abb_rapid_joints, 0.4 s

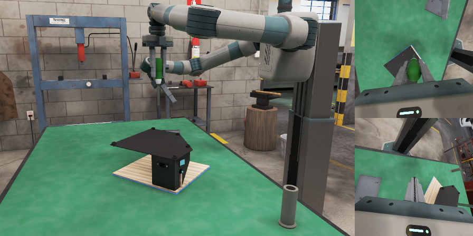R joints 63 30 -62 75 108 -104 41, 567 -132 219, -55 43 -71, 6 87 48, 2. L joints 94 25 -81 92 93 -101 7, 636 103 382, 0 0 -100, -86 -50 -1, 36. Torso joints 792. Base. Camera 579 1355 486, -2 -97 -24, -100 2 0
T_ROB_R: MoveAbsJ [62.8,29.8,-61.9,75.2,108.0,-104.1,40.6], vmax, fine, tool0;
T_ROB_R: g_MoveTo 1.9;
T_ROB_L: MoveAbsJ [93.9,25.4,-80.8,91.8,93.4,-100.8,7.3], vmax, fine, tool0;
T_ROB_L: g_MoveTo 36.2;
Set_torso [792.0];
Set_base [0.0,0.0,0.0];

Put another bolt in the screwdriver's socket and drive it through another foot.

T_ROB_R: MoveAbsJ [59.0,29.9,-60.7,74.9,118.0,-103.7,57.0], vmax, fine, tool0;
T_ROB_R: g_MoveTo 0.0;
T_ROB_L: MoveAbsJ [94.6,20.2,-80.6,99.0,96.0,-99.9,26.1], vmax, fine, tool0;
T_ROB_L: g_MoveTo 26.3;
Set_base [0.0,0.1,0.0];
